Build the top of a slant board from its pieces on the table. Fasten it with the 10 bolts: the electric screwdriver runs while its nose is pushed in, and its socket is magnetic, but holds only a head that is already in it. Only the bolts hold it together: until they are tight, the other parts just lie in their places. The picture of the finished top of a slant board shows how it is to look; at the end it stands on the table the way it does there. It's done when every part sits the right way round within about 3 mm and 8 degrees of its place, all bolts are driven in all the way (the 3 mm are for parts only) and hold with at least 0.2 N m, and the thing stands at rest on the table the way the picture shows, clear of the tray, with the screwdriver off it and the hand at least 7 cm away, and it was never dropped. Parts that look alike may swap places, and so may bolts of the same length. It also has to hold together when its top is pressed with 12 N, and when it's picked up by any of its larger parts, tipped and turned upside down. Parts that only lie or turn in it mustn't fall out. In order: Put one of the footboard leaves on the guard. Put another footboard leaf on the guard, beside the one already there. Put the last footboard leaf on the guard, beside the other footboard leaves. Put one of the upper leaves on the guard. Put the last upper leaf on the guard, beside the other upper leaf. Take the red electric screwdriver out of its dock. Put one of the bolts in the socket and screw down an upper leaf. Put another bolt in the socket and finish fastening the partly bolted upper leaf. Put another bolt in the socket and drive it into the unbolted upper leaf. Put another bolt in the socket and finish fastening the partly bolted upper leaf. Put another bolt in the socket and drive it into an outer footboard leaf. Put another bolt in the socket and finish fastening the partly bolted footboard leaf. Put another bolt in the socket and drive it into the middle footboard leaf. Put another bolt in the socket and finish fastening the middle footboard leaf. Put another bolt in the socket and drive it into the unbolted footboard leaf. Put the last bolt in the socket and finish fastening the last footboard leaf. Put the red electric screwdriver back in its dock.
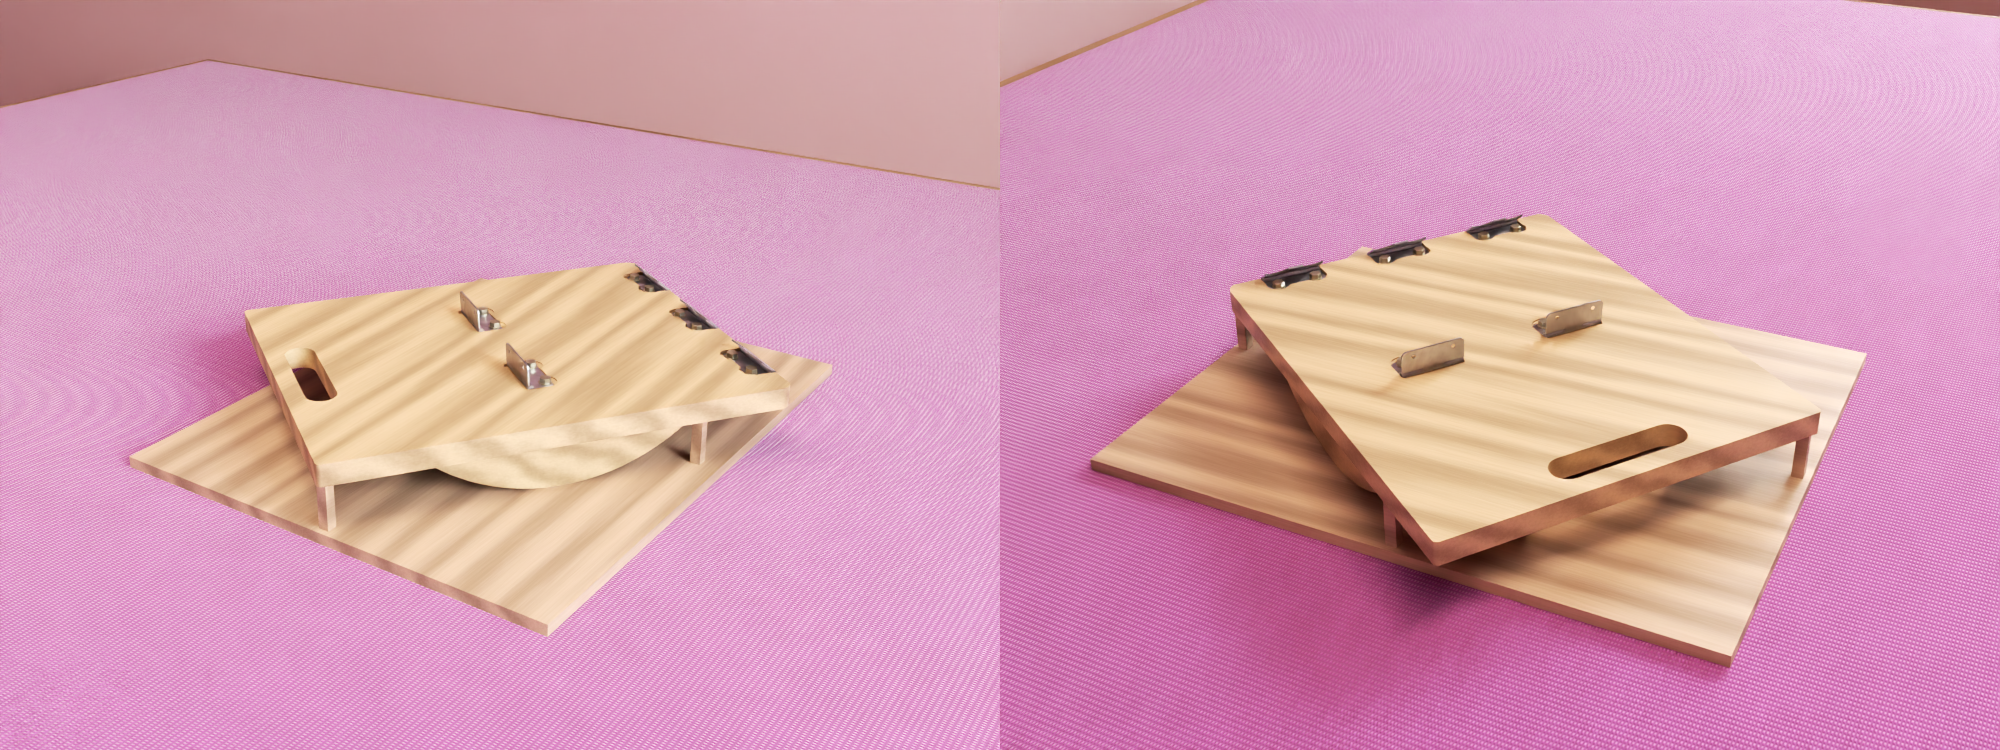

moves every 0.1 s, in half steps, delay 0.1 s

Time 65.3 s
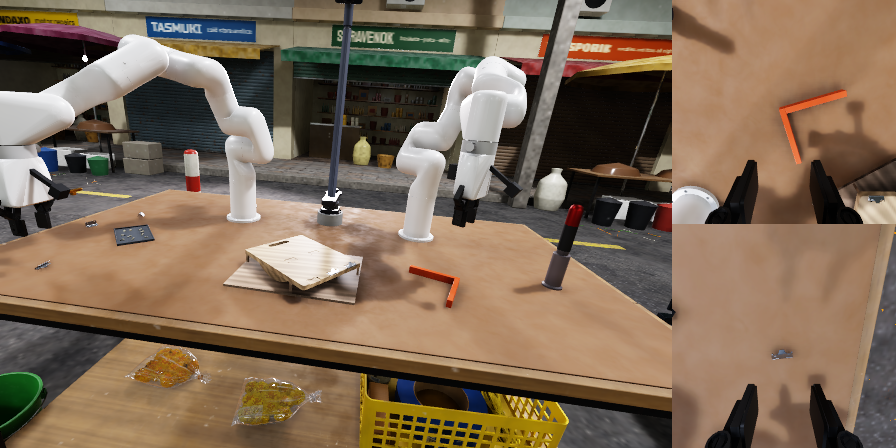C519 R328573421499600500488500401046e396476495 L584554434500600500430500429046e614466533

R504514502500494500500
R507530503500490500500
R508548505500488500500
R511556503500486500500e500514484
R508556502500488500500
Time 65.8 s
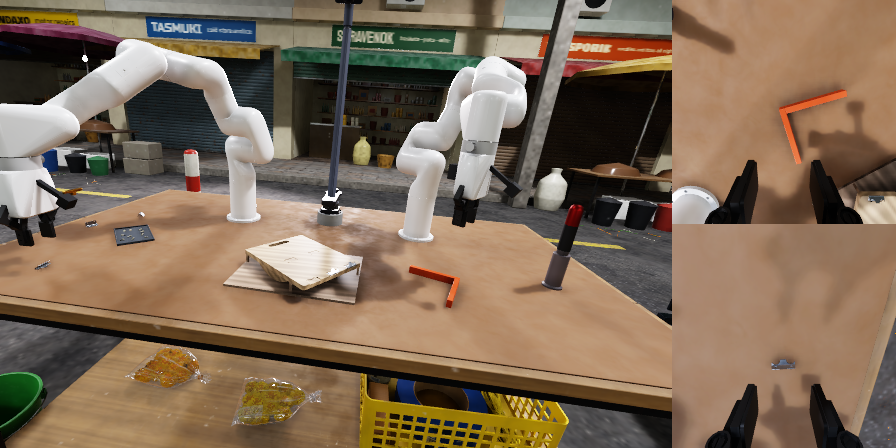C519 R330581422500600501496501400046e395477494 L584554434500600500430500429046e614466533

R503544501498490501500
R501530502
R502516499
hold
hold
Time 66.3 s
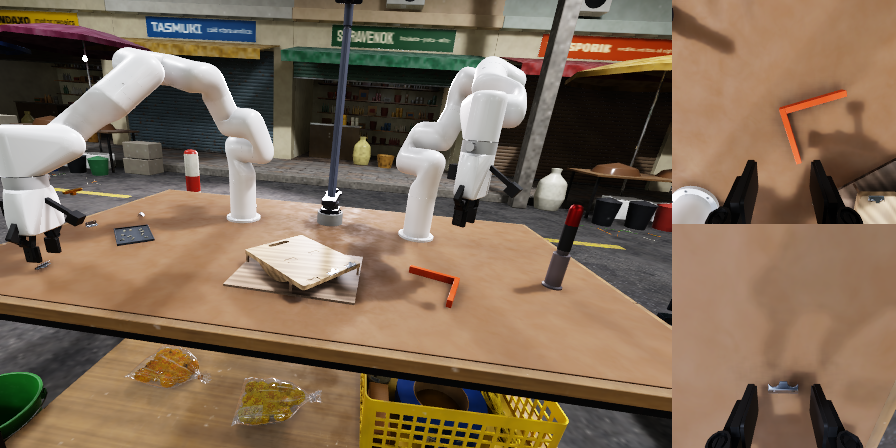C519 R331590422499600500502500400046e395480491 L584554434500600500430500429046e614466533

hold
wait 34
R500506500
R501512502
R501520502
R500524500
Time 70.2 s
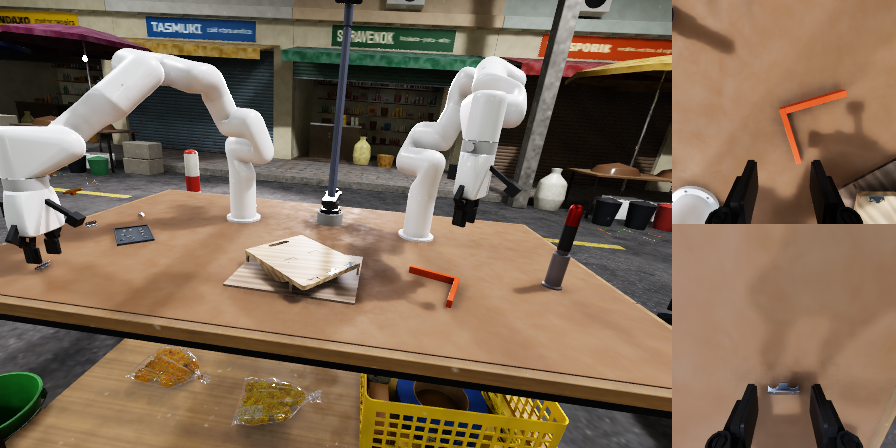C519 R331591422499600500501500400046e394480491 L584554434500600500430500429046e614466533

R500524500
R500516500
R500506500500502500500
hold
hold
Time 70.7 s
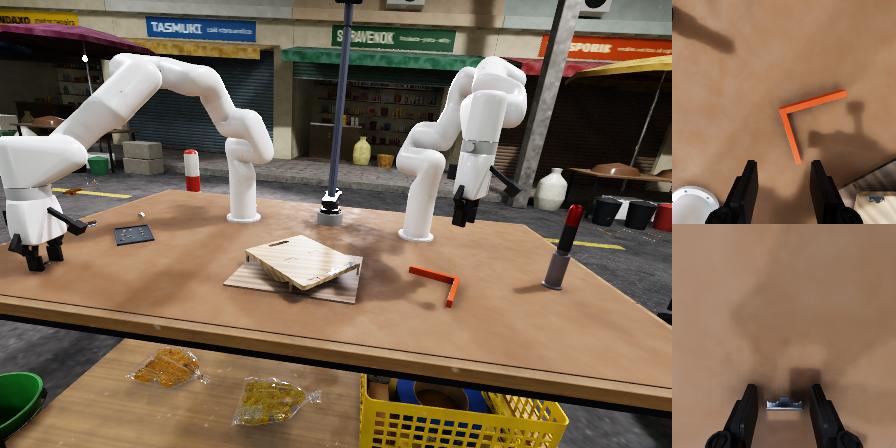C519 R330596422499600500501500400046e393482489 L584554434500600500430500429046e614466533

R500500500500500500474
hold
hold
hold
hold
hold
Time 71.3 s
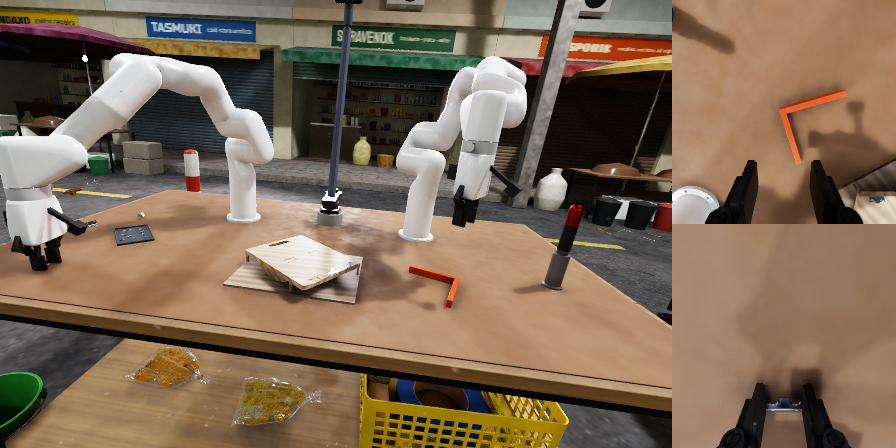C519 R331596422499600500500500400032e393482489 L584554434500600500430500429046e614466533

hold
hold
hold
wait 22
R500496500
R500490500
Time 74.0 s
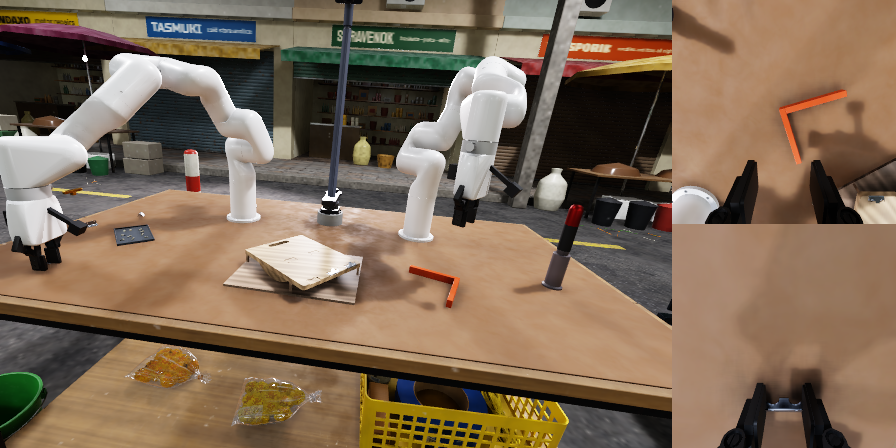C519 R331596422499600500500500400031e393482489 L584554434500600500430500429046e614466533

R507478500501498497500
R524468504503496493500
R546462507506496487500
R570464512510494478500
R586468516512494474500
